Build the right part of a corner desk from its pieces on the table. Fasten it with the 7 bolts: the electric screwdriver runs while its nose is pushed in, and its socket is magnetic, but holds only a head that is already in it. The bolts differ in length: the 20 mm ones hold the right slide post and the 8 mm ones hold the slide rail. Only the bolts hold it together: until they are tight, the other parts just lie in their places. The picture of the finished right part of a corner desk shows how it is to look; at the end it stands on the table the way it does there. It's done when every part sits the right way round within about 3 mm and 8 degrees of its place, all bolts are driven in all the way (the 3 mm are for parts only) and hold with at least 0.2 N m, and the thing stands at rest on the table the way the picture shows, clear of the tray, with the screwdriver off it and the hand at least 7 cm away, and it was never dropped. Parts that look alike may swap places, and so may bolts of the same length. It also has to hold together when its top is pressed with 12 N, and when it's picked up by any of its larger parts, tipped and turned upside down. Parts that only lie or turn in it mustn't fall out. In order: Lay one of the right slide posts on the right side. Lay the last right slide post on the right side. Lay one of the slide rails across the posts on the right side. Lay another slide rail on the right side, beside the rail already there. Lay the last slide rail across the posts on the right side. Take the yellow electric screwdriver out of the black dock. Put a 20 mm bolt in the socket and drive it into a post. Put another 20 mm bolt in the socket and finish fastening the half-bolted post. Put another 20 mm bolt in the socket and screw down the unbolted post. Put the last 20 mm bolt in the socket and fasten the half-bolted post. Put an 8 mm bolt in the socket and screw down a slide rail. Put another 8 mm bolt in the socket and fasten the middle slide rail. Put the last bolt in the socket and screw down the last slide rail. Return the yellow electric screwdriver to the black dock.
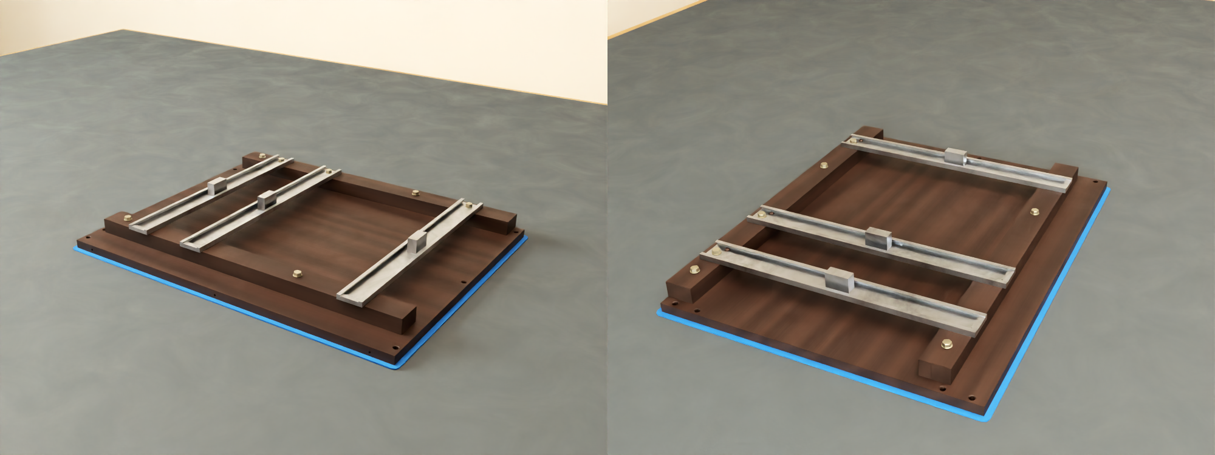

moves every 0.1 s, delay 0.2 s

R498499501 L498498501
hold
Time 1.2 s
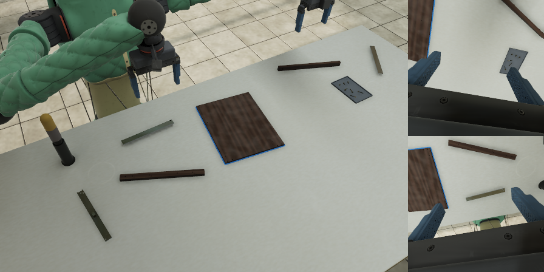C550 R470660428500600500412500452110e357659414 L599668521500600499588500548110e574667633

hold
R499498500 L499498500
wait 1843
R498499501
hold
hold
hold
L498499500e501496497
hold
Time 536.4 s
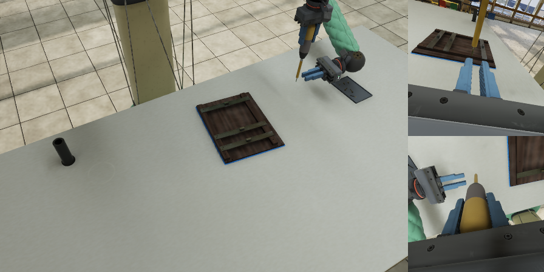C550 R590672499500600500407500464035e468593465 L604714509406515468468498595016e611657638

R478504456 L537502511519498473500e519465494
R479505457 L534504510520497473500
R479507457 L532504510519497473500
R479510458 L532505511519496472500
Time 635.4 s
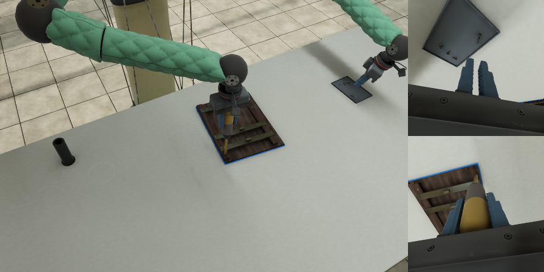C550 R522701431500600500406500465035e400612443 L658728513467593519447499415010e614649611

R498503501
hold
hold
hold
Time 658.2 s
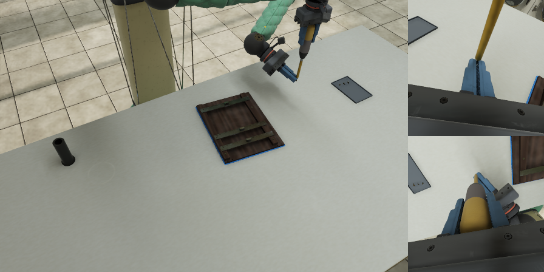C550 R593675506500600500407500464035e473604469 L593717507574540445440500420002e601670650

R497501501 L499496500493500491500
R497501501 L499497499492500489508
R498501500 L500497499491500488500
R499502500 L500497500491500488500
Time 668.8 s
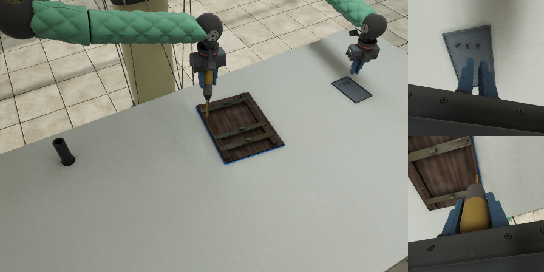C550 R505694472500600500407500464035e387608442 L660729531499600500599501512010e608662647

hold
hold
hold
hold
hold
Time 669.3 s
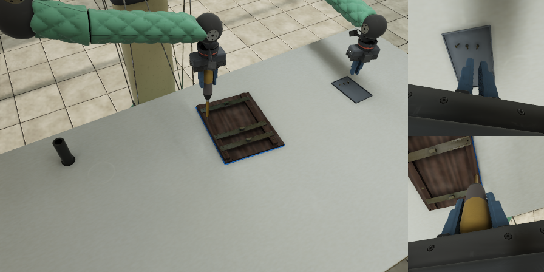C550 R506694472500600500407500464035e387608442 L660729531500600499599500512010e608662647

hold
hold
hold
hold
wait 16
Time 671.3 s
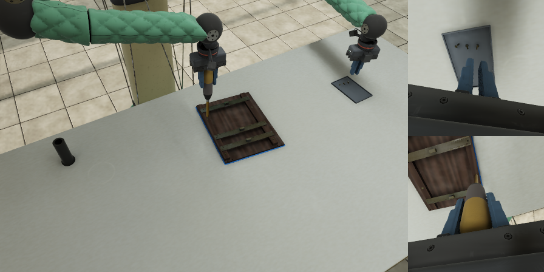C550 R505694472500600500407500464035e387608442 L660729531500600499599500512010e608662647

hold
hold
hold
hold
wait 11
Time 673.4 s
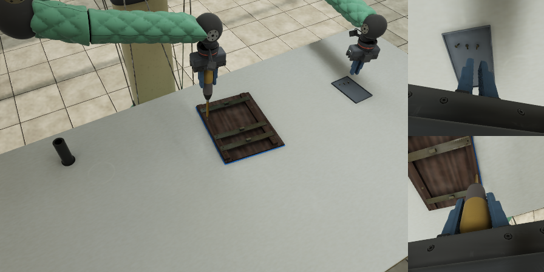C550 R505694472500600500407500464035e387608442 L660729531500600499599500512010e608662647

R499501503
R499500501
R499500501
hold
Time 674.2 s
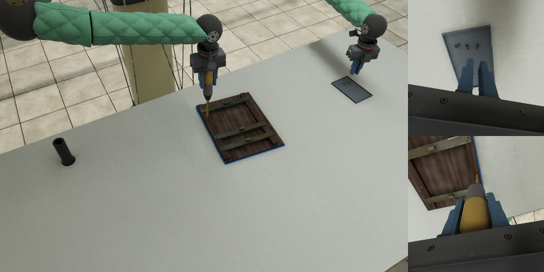C550 R506696474500600500407500464035e387610442 L660729531500600499599500512010e608662647

hold
hold
hold
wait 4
R499501501
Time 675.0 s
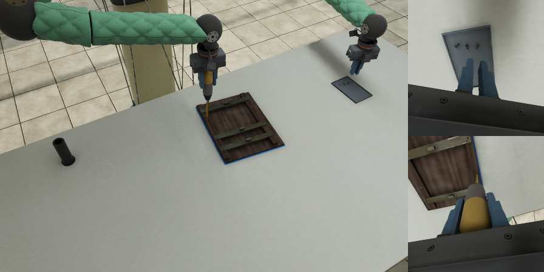C550 R505696473500600500407500464035e387610442 L660729531500600499599500512010e608662647

R499502501
hold
R498502500
hold
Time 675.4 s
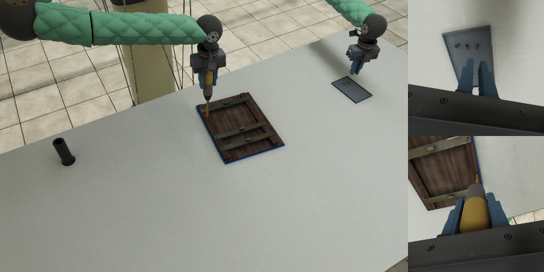C550 R506696474500600500407500464035e387610442 L660729531500600499599500512010e608662647

R498502500
R499501501
R499499501
R499500501
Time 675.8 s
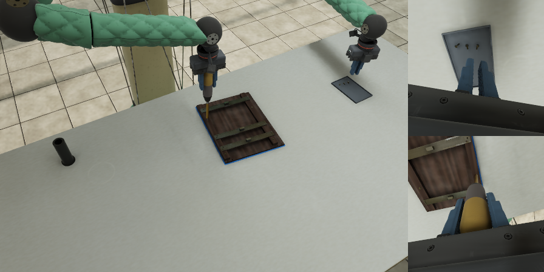C550 R505698473500600500407500464035e387611442 L660729531500600499599500512010e608662647

R499501501
R499503501
R498503501
hold
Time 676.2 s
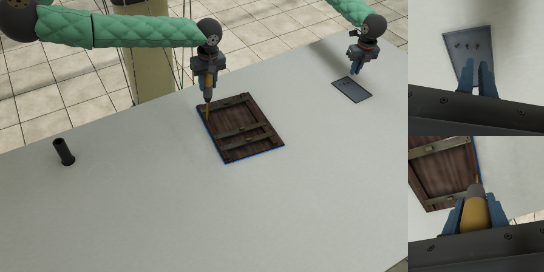C550 R505699474500600499407499464035e388611442 L660729531500600499599500512010e608662647

hold
hold
hold
R499501500e500521504
R499502500
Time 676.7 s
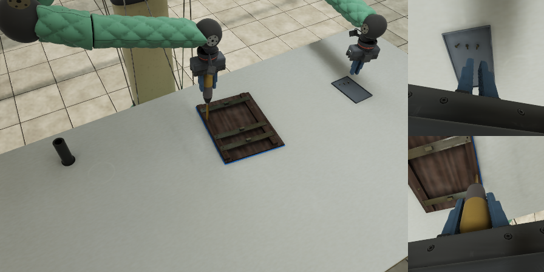C550 R505700474500600499407500464035e388612442 L660729531500600499599500512010e608662647

R498503501
R498501501
R498503501
hold
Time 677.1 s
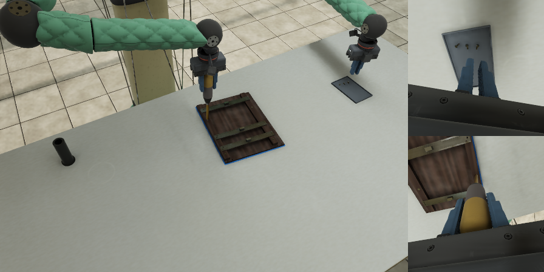C550 R505700473500600499407499464035e386616443 L660729531500600499599500512010e608662647

R499503501
hold
R498503501
hold
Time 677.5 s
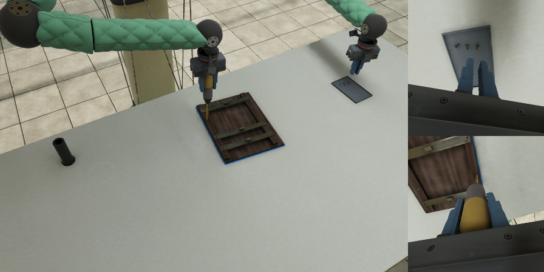C550 R506700474499600499407499464035e387616443 L660729531500600499599500512010e608662647

R498503501
hold
hold
R498503501
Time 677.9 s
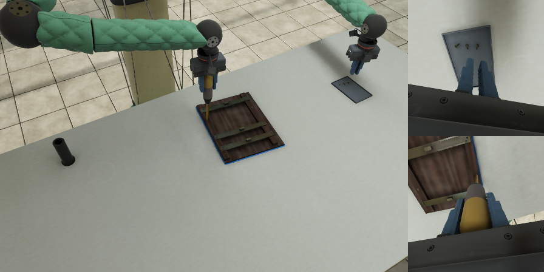C550 R505701473500600500407499464035e387616443 L660729531500600499599500512010e608662647

hold
hold
R499503501
hold
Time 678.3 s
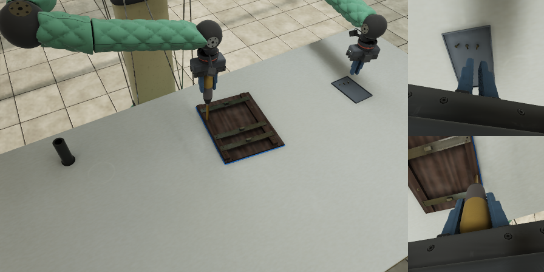C550 R505701473500600500407500464035e386617443 L660729531500600499599500512010e608662647

R498503501
hold
R498504501
hold
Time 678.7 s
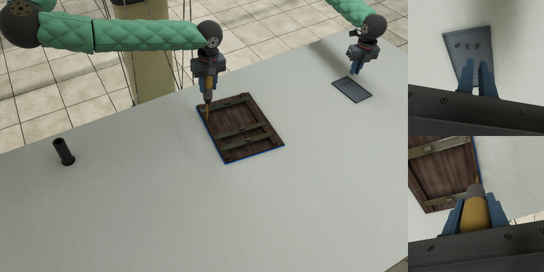C550 R505701473499600500407499464035e387617443 L660729531500600499599500512010e608662647

hold
hold
hold
L499499501
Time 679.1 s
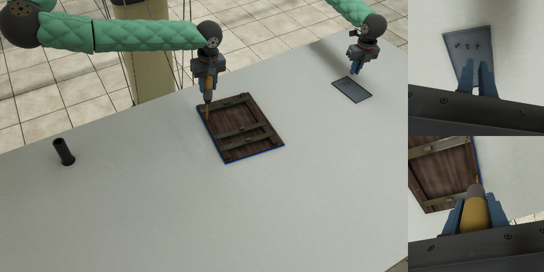C550 R506701474499600499407499464035e387617443 L660729531500600499599500512010e608662647

L499506501
L499516501
L499524501
L500527501500500499500
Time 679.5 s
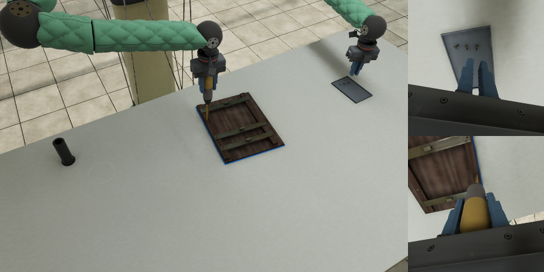C550 R505701474499600499407499464035e387617443 L660732531500600499599501512010e607664646

R498504501 L499522500
L499513500
L499507500
L499506501
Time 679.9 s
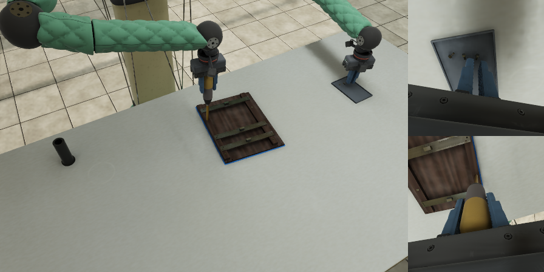C550 R505701473499600500407499464035e387617443 L661742531500600499599500512010e605667644

L499504501
L499500500
R499504501
hold
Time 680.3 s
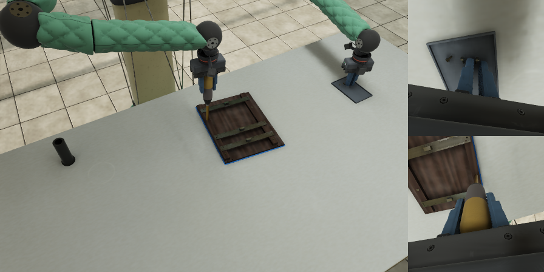C550 R505701474500600499407500464035e387617443 L661744531500600500599500512010e604668644

hold
hold
R498503500
hold
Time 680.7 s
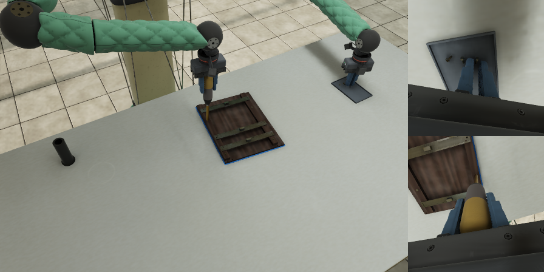C550 R506702474499600499407499464035e387617443 L661744531500600500599500512010e604668644

hold
R499503501
hold
R498503501
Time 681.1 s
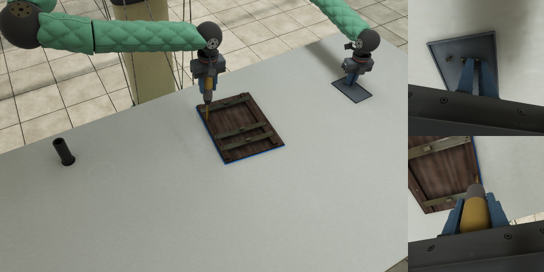C550 R506702473499600500407499464035e387617443 L661744531500600500599500512010e604668644

R498504501
hold
hold
hold
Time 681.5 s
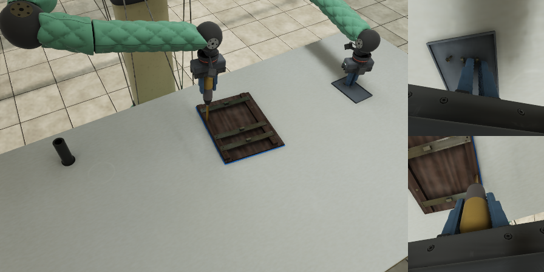C550 R505702474499600499407499463035e387617443 L661744531500600500599500512010e604668644

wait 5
L498499500500501500497
hold
hold
L499499501500500500497
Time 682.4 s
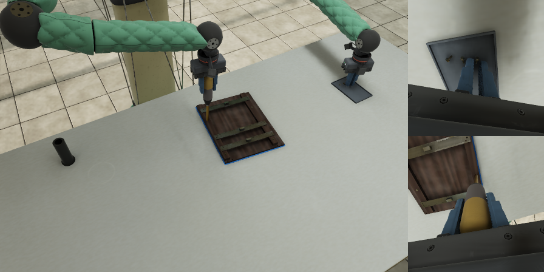C550 R505702474499600499407499464035e387617443 L661744531500600500599500511005e604668644

hold
hold
hold
hold
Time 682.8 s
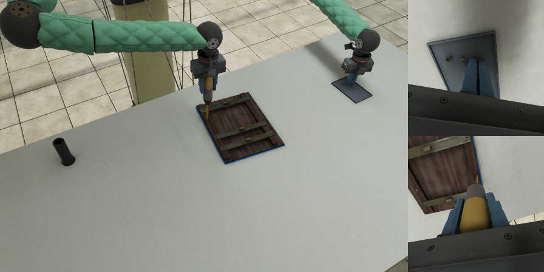C550 R505702473499600500407499464035e387617443 L661744531500600500599500511001e604668644

L499499500500499500508
hold
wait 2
L499499501500500500508
hold
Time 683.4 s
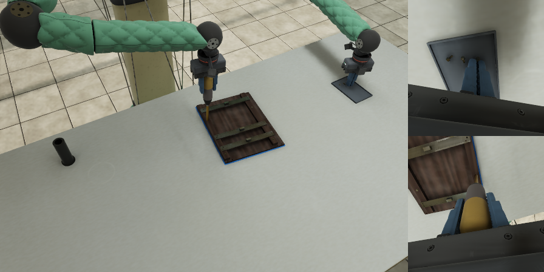C550 R505702474499600499407499464035e387617443 L660744531500600500599500512002e604668643

hold
hold
hold
hold
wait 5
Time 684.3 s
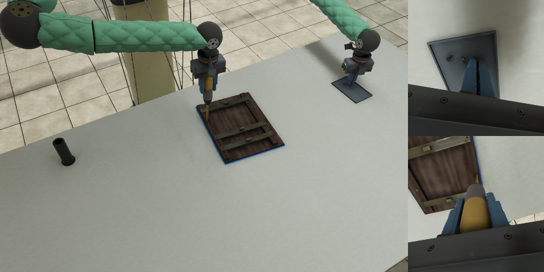C550 R505702473499600500407499464035e387617443 L660744531500600500599500512002e604668643

hold
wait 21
R498502500 L498497501
R498499500 L497492501
R500495501 L492484499499502499500
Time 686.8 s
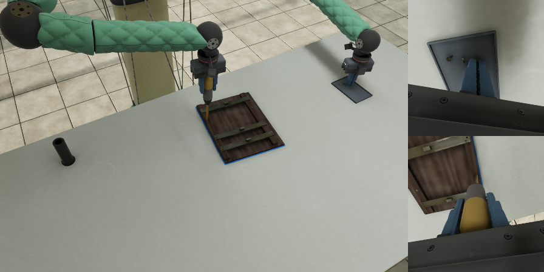C550 R505702474499600500407499464035e387617443 L660744531500600500599500512002e604668643

R501491502 L483475498498505497500
R507485504 L474472496497512494500
R515473506 L467473494494521490500
R524469509 L464477492493527487500
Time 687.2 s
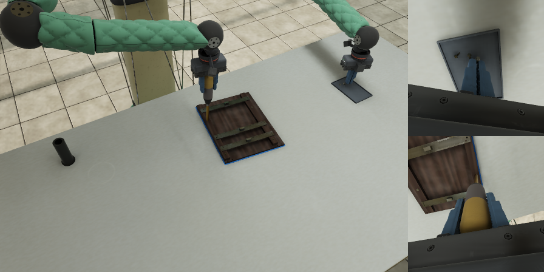C550 R506700474498600500407498464035e388616443 L656737530503600498600497506002e606665650

R533468512 L465483491494529485500
R539471514 L466486491496528483500
R544474516 L465488491497528482500
R545477517 L464488490498528481500
